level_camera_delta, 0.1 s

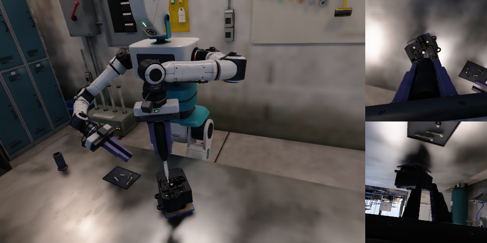R -284 575 773, 78 54 -33, 38 2 92, 18. L -104 437 615, -1 100 0, -100 -1 -2, 33. Base. Camera 703, -4 48 87, 100 9 0

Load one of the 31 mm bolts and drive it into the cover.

R477506510511498526500 L518513474500500499468 B500500500
